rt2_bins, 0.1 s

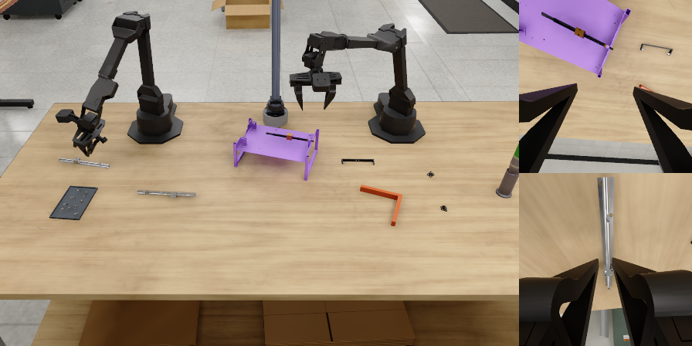R 282 -656 52, -8 -33 -94, 98 -20 -1, 16. L 334 108 260, 5 1 -100, -7 100 1, 66. Camera 1519 -42 956, -78 -1 -63, -1 100 -1

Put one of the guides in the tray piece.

0 128 127 128 128 127 128 193 128 128 128 128 128 128 0
